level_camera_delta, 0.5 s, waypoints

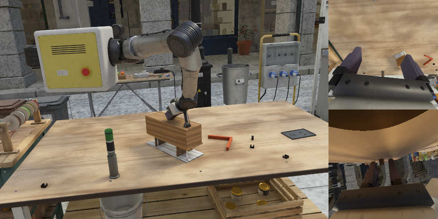R 5 442 1293, -50 62 60, -77 0 -64, 26. L -282 203 1715, 0 100 0, 99 0 -14, 94. Base. Camera 629, -2 30 95, 100 6 0

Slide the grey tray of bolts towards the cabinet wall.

R510474504 L500500500
